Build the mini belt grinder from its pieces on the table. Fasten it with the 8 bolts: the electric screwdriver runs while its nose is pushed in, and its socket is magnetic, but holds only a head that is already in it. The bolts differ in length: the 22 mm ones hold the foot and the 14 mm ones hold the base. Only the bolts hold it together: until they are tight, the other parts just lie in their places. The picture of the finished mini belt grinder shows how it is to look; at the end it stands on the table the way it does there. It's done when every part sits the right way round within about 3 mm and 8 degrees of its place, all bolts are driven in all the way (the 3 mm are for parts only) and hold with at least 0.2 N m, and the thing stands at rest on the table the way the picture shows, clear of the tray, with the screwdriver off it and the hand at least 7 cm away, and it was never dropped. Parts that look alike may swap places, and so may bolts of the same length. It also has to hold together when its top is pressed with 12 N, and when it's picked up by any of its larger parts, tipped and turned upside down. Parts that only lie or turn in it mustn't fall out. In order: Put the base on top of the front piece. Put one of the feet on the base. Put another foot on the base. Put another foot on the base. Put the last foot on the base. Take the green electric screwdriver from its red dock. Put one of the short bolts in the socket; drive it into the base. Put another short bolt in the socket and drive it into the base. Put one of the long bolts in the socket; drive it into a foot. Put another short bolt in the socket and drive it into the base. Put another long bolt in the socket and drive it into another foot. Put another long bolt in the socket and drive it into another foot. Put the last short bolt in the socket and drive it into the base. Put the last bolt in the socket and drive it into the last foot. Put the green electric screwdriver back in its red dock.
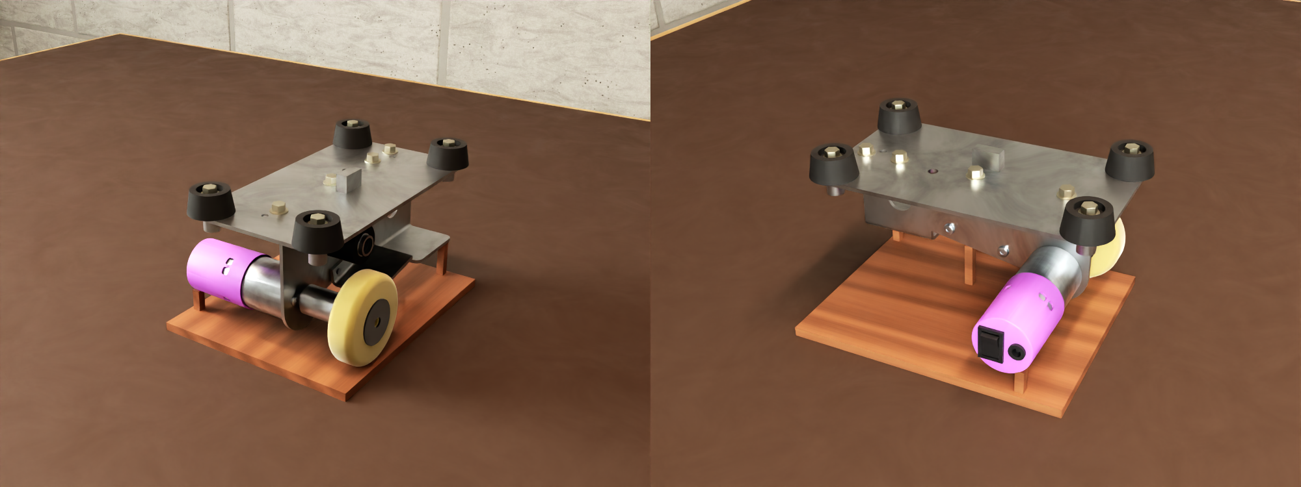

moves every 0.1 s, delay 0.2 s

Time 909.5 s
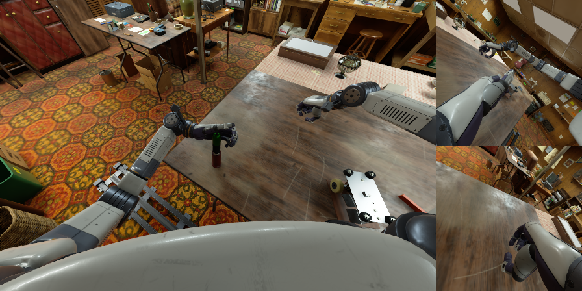C556 R595628374500600500456500590007t517531606i518563608m507544574r490540566l479539560e633562278 L506610322552507415414505448000t564404580i523420605m505417611r487422606l468432591e423623280 E494556

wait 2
L501500501
L505500505
L510499511
L510498518
L506498523
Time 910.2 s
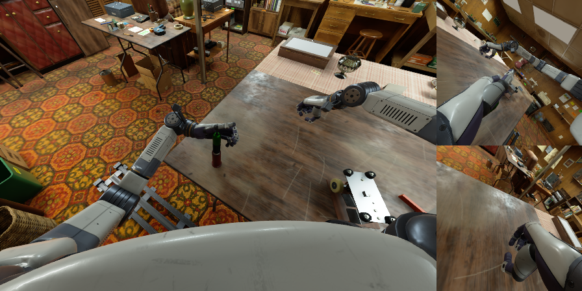C556 R595628374500600500456500590007t517531606i518563608m507544574r490540566l479539560e633562278 L507610324552507415415505448000t564404580i523420605m505416611r487422606l468431591e424623281 E494556

L502498526
L501497526
L501497526
L501498524
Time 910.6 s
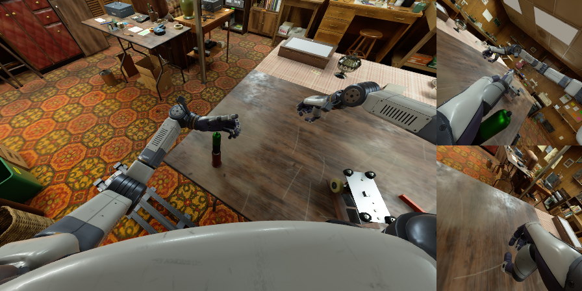C556 R595628374500600500456500590007t517531606i518563608m507544574r490540566l479539560e633562278 L509609333552507415414505448000t564404580i523420605m505416611r487422606l468431591e429619288 E494556

L500499520
L500499516
L500499509
hold
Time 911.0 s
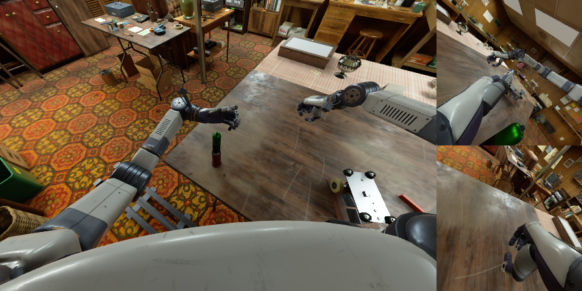C556 R595628374500600500456500590007t517531606i518563608m507544574r490540566l479539560e633562277 L509608342552507415414505448000t564404580i523420605m505416611r487422606l468431591e433613295 E494556

hold
L500500500
hold
hold
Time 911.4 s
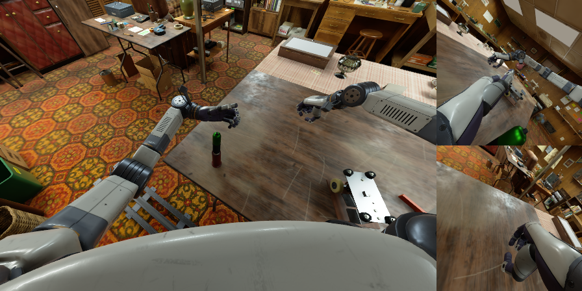C556 R595628374500600500456500590007t517531606i518563608m507544574r490540566l479539560e633562278 L509608344552507415414505448000t564404580i523420605m505416611r487422606l468431591e434611297 E494556

hold
hold
hold
hold
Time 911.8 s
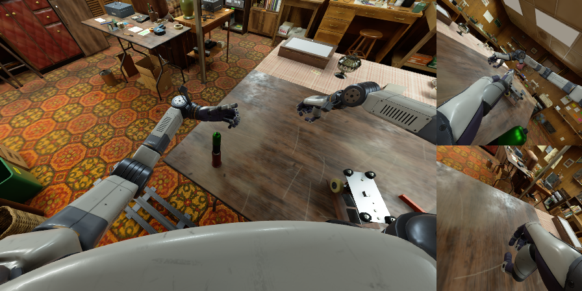C556 R595628374500600500456500590007t517531606i518563608m507544574r490540566l479539560e633562278 L509608344552507415415505448000t564404580i523420605m505416611r487422606l468431591e434611297 E494556

hold
hold
hold
hold
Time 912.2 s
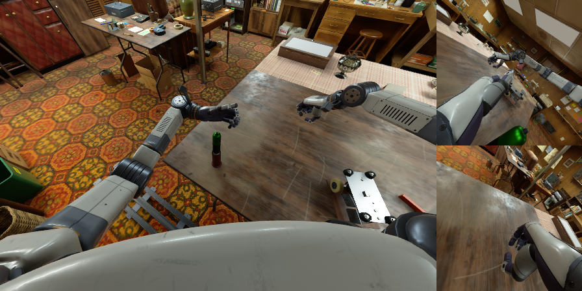C556 R595628374500600500456500590007t517531606i518563608m507544574r490540566l479539560e633562278 L509608344552507415415505448000t564404580i523420605m505416611r487422606l468431591e434611297 E494556

done
